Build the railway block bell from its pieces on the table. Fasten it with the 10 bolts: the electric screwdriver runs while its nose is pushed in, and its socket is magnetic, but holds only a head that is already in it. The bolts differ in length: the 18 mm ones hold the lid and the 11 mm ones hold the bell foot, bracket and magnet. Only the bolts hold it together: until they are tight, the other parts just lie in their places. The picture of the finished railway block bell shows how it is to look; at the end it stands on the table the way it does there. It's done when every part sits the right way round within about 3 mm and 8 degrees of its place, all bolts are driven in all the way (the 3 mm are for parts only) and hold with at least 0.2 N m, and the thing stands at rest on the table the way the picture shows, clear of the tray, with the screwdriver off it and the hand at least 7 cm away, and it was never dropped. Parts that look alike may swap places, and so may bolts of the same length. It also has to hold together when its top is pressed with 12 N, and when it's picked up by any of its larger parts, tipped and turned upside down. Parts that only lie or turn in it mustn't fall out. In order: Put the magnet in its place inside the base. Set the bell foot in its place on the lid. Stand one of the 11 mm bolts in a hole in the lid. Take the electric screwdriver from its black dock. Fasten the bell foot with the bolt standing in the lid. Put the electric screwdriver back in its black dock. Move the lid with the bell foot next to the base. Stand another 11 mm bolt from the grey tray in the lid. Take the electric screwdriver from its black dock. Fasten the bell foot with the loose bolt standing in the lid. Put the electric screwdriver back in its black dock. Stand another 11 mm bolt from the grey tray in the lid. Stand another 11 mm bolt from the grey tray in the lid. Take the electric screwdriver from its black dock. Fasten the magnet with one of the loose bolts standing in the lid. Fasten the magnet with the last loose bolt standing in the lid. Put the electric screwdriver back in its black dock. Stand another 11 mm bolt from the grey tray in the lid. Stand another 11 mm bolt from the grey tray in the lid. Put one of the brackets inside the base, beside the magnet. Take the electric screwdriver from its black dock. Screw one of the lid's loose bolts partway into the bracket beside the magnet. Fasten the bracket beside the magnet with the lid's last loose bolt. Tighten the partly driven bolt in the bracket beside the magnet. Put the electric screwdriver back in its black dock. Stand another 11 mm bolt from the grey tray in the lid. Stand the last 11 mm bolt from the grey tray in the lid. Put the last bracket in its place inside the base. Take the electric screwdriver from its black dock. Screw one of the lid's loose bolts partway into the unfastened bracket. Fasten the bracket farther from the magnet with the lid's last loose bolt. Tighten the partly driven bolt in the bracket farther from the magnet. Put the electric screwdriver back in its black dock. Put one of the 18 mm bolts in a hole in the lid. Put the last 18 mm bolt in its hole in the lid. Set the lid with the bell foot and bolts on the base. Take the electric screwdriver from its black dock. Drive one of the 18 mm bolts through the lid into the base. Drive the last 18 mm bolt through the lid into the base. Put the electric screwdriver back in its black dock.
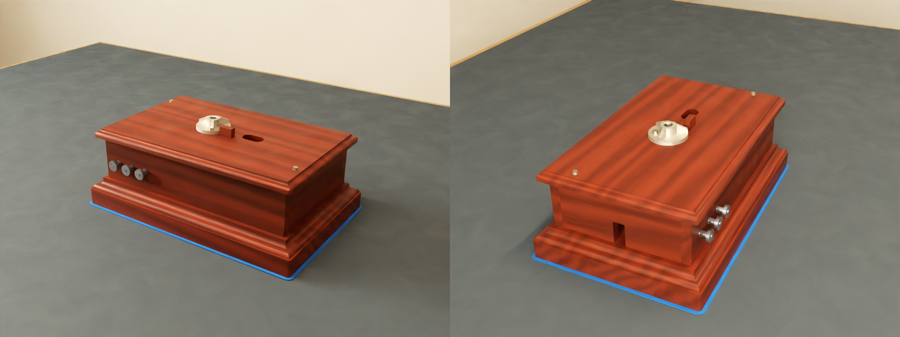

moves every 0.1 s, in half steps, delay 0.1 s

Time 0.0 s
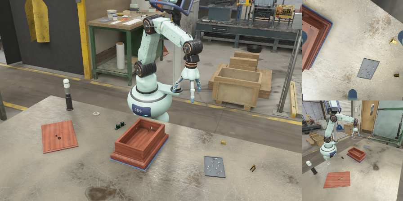C527 R553653577499600501592501460142t500418647i571541647m429541647e506577649

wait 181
R500496500500502500500t500501500
R498486501500506500500
R491484504502518499500t500505500i496498500m504498500
R477496507504536498500t500505500
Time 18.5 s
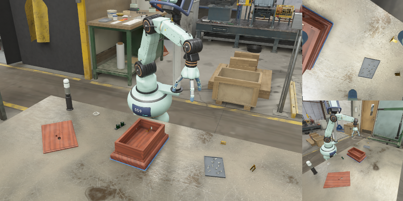C527 R552650578500600501589501454142t500420647i570540647m430540647e505576650

R461510511504550498500i496498500m504498500
R448520513504558498500t500503500i497498500m503498500
R444526513504560498500t500510500i490494500m510494500
R442530514506562499500
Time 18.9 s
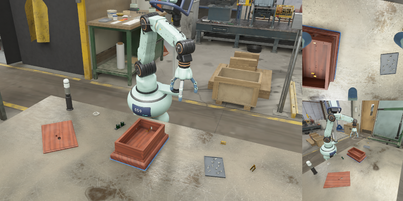C527 R542654581502600503562501422130t500427647i563536647m437536647e499574653

R445532514506562499500t500509499i491495499m509495499
R446532514507562501500t500506499i497498499m503498499
R449532514507562501500t500505500i497498500m503498500
R451532514507564501500t500505500i496497500m504497500
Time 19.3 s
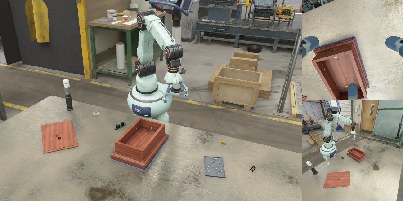C527 R530662584505600507518506402110t500437646i555532646m445532646e495572656

R452530515508562503500t500507500i490494500m510494500
R452532515508564503500t500508500
R452532515508564503500t500508500i489494500m511494500
R451530514508564503500t500506500i495498500m505498500
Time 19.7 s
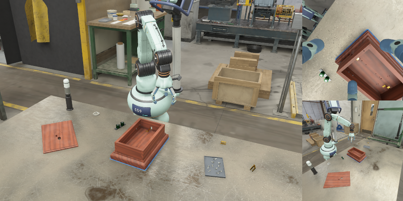C527 R519669587508599510470512405090t500446646i545526646m455526646e492572658

R451528514509564504500t500506500i489494500m511494500
R453528513512564505500t500506500i491495500m509495500
R454528512512564505500t500511500i490494500m510494500
R451530514510564506500t500512500i496497500m504497500
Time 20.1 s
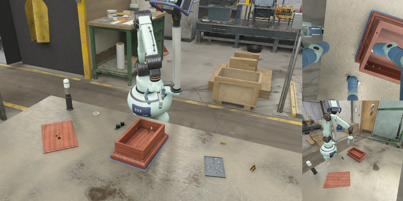C527 R509675590510599514427517433068t500454646i535520647m465520647e489572658

R452528515510562506500t500512500i490494500m510494500
R452528515512564505500t500512500i496498500m504498500
R454528512513562507500i494497500m506497500
R454528512511562508500t500506499i493496498m507496498
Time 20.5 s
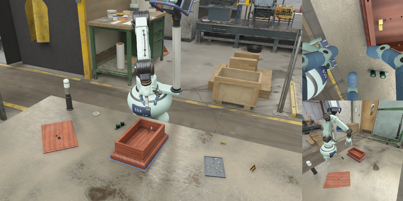C527 R498681594513598517404517476048t500469646i528516647m472516647e487573656

R454530514511562508500t500512496i482489493m518489493
R452530515513562509500t500520492i473485487m527485487
R450530516513564509500t500520491i475486486m525486486
R450530516513562509500t500493504i510506506m490506506
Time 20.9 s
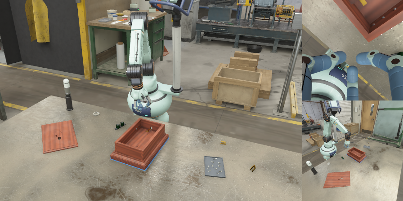C527 R488688597516597519404510526001t500488640i506503637m494503637e484574654

R450530516514562511500
R451528514515562512500
R452528511514560511500
R448530513514560511500t500500499
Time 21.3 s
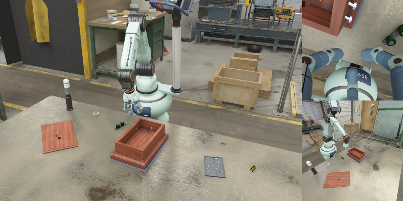C527 R477694600518596522426498568036t500474647i522513647m478513647e480576650

R447532515515560512500
R449534514515558512500t500499500
R451536514515556512500
R454534510515552512500
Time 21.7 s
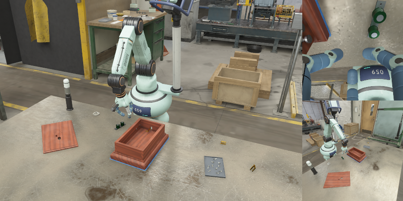C527 R466702603521595525465484592037t500474647i523513647m477513647e474580645

R462532508513544512500
R471528508512538510500
R479524506508530507500
R488518504505522506500
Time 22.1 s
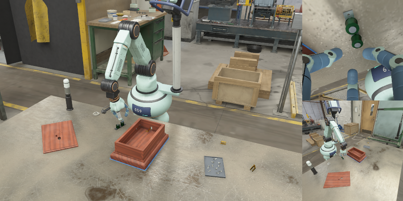C527 R459708605522594527494474596037t500473647i523513647m477513647e470584641

R494512501504514504500
hold
R500500500500502500500
hold
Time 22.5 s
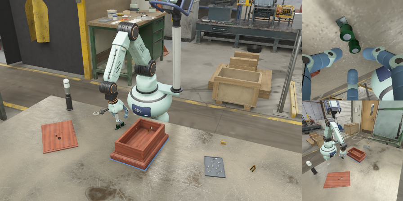C527 R458710605522594527502472596037t500473647i523513647m477513647e469585640

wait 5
R500502500
R502512504
R503524510
R504528512500498500500
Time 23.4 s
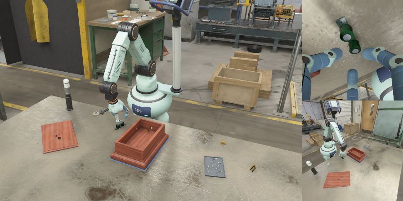C527 R458712606522594527502472596037t500473647i523513647m477513647e468586639

R504528512
R503524510
R502520508
R503518505
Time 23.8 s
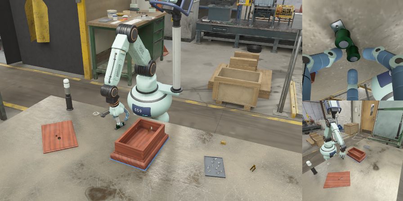C527 R459717608522594527501472596037t500473647i523513647m477513647e467588637

R501514502
R500508500
hold
hold
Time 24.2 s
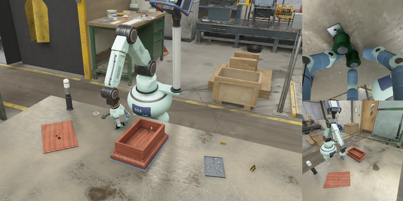C527 R459720609522594527501472596037t500474646i523513647m477513647e467589636

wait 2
Rt500504501i495497500m505497500
hold
Rt500505500i495497499m505497499
R501502502t500506500i495497500m505497500
Rt500506500i495497500m505497500
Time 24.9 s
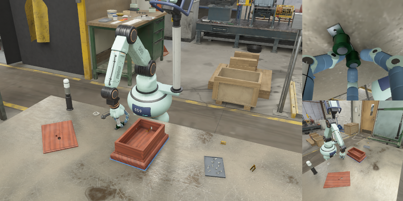C527 R459720609522594527501472596026t500479647i518510647m482510647e467589636

Rt500505500
Rt500501499i498499499m502499499
Rt500506496i492495495m509495495
Rt500512494i485491491m516491491
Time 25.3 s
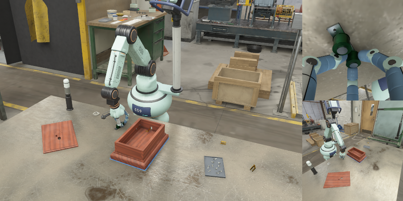C527 R459720609522594527501472596020t500482647i516509647m484509647e467589636

Rt500516492i480489488m520489488
Ri481489489
Rm518490489
hold
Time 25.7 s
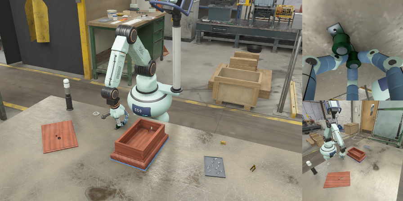C527 R459720609522594527501472596017t500484646i515509646m486508646e467589636

hold
Ri482488489
R500498500
R500488500
R501474497498496501500
R503458487496484500500m517492490
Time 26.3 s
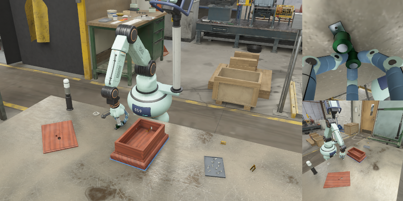C527 R459717608521594527500473596016t500483646i515509646m487507645e468587638

R508444476493472499500i482488489m516493491
R512436462490464498500
R517434453487460497500
R517432444487456497500i482487489
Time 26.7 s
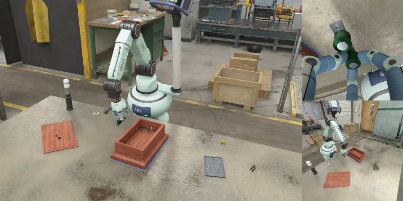C527 R462702599515596524470482594016t500483646i515509646m487507645e473582643

R518438442490454498500
R519444439491454500500
R522450437489452501500
R525456434489448501500
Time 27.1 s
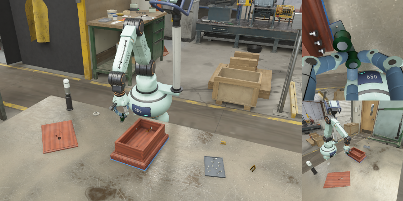C527 R465691587507598521442487580016t500483646i515509646m487507645e478580644

R525468434491446500500
R523478430493446499500
R522486428494444501500i482486488
R524494427495444503500
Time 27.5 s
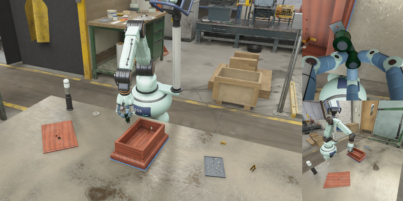C527 R470685572499599517414491549016t500483646i515508646m487507645e481584638

R526500427496446504500m516494492
R528506423496448504500m515494492
R527510424497450504500i482486489
R525512429497454504500
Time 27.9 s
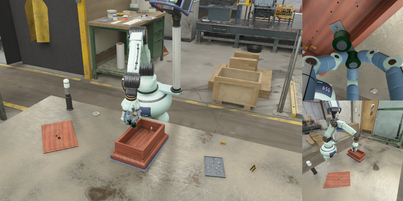C527 R476686555490599513401489512016t500483646i515508646m487507645e485592628

R521514436497458504500
R516516447499466503500i482486488
R510518462499474503500t501515493
R505516479499482503500t501515493
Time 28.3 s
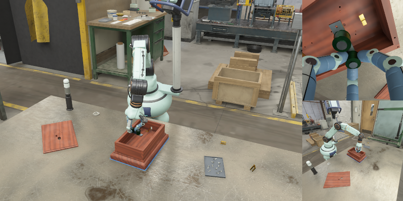C527 R479690543485598509402487485016t500483646i515508646m487507645e488600620

R503512492499488503500t501515493
R501506497500494500500
R500502500500498500500t501515492
Rt501515493
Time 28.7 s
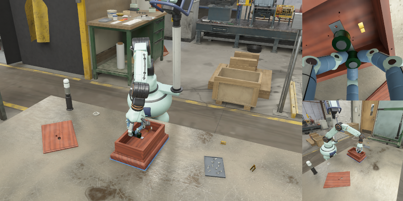C527 R480692541483598509403486479016t500483646i515508646m488507645e488602619

Rt501515493m514494493
Rt501515492
Rt501515492
Rt501515492
Rt501515492
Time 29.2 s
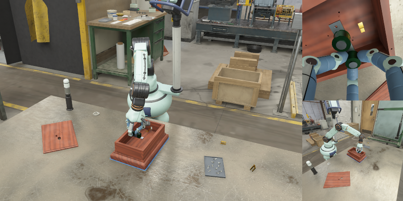C527 R480692542483598509403485479016t500483646i515508646m487507645e489602619

Rt501515492
Rt501515492m513494493
Rt501515492
Rt501515492
Rt501515492
Rt501516492
R500502500t500515493i481490489m516491490
R502520499
R502540499
R500544500
R498540501
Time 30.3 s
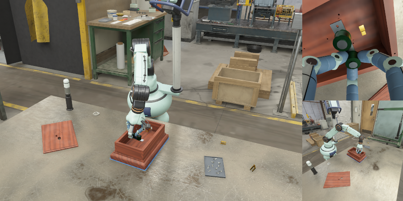C527 R480698541483598509403485479016t500484646i515509646m487507645e489604617

R501538502
R501536502
R500528500
R500520500
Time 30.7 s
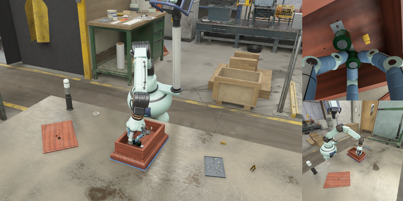C527 R480706542483598509403485479016t500484646i515509646m487507645e488607615

R500510500
hold
hold
hold
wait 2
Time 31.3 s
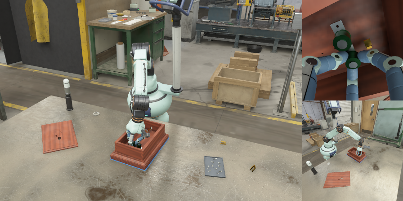C527 R480708542483598509403485479016t500484646i515509646m487507645e488608614

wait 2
R500502500498496501500
R501506502497494499500
R503506501
R500504500500498500500
R500504500
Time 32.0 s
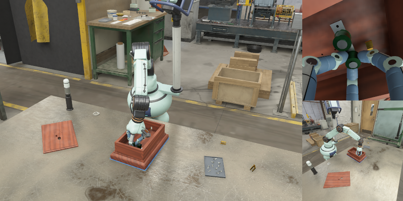C527 R480710542483598507404485477016t500484646i515509646m487507645e489607614

hold
R500502500
R500504500
R500504500
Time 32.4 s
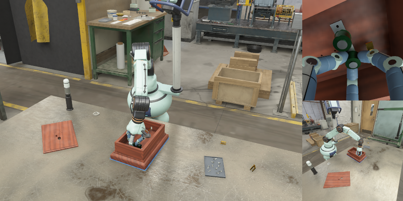C527 R480710542483598507404485476016t500484646i515509646m487507645e488608614

R500504500
Rt500514493
R500502500
hold
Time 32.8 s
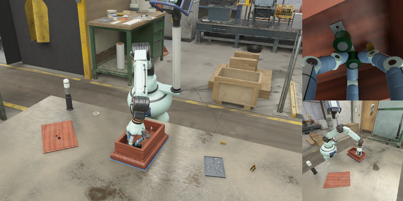C527 R480711542483598507404485476017t500484646i515510646m486507646e488608614

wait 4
R500502500t500512494i484490491m515492492
Rt500505498i493496497m506496497
Rt500499500i501500500m499500500
Rt500497500i502501500m498501500
Rt500495500i504502500m496502500
Rt500494500i504502500m495503500
Ri505502500m495503500
Rt500498500i503501500m497502501
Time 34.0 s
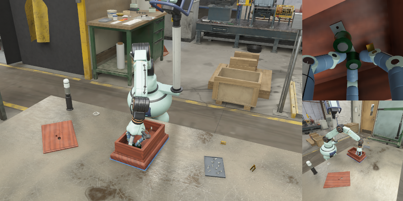C527 R480711542483598507404485476027t500478646i519512646m482510646e488608614

hold
Rt500499501m499501501
Ri501499500
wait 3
R500500500
R502488499t500498500i501499501
R504472498
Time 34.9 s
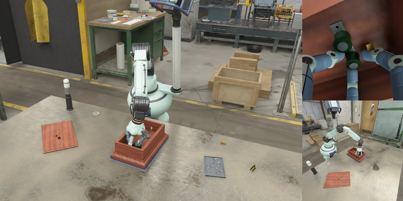C527 R480711542483598507404485476031t500477647i520512646m480511647e488607614

R505464497t500500499
R505464497t500501500i499500500
R503476496
R502492499
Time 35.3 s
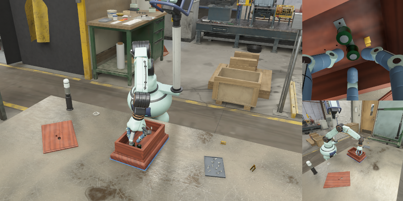C527 R481703541483598507404485476032t500476647i521512647m480511647e489605616

hold
hold
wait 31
R500496500
R500486500
